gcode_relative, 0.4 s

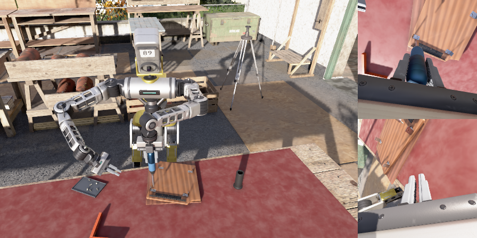R 454 -144 75, 0 77 -64, 74 -43 -52, 7. L 522 42 223, -1 1 -100, -1 100 1, 32. Base. Camera 1407 168 1005, -85 0 -53, 0 100 0

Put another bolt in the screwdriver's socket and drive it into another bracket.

T1 G91 G1 X6.2 Y-65.7 Z-6.7 A-27.6 B13.9 C-32.5 S8.7
T2 G91 G1 X2.9 Y2.1 Z-15.4 A-0.1 B0.0 C0.6 S22.4
